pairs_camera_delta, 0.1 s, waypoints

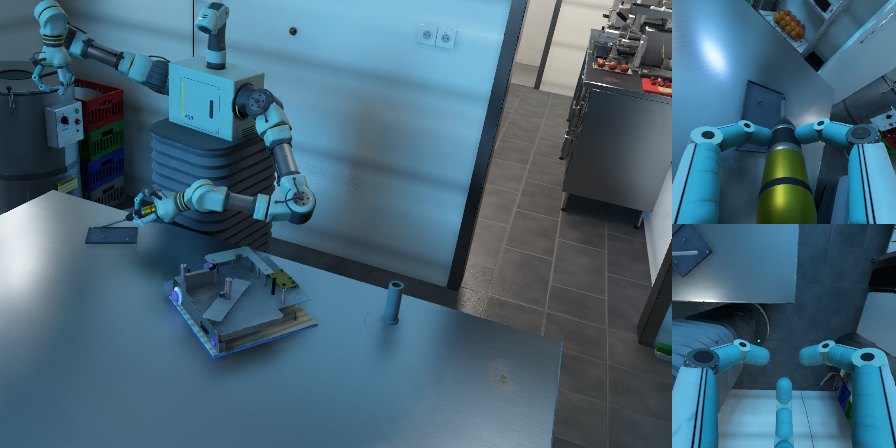R -892 -423 2086, -11 88 46, -65 -41 64, 36, tips 0 -26 133, 23 13 133, -22 13 133. L -604 -28 1977, -93 24 29, -24 -97 2, 28, tips 0 21 132, 17 -13 132, -22 -9 132. Base. Camera 1025, 11 -88 -46

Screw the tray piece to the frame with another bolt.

R: position x=+0 y=+0 z=+0 rotation rx=+0.2 ry=+0.1 rz=+0.0 grip=+1 thumb thumb_x=+0 thumb_y=-1 thumb_z=+0 index index_x=+1 index_y=+0 index_z=+0 middle middle_x=+1 middle_y=-1 middle_z=-1 | L: position x=-9 y=+5 z=+5 rotation rx=+8.4 ry=-2.9 rz=-2.8 grip=-15 thumb thumb_x=+0 thumb_y=-16 thumb_z=-12 index index_x=-20 index_y=+14 index_z=-17 middle middle_x=+23 middle_y=+11 middle_z=-16 | base forward=+0 left=+1 turn_left=+0.0
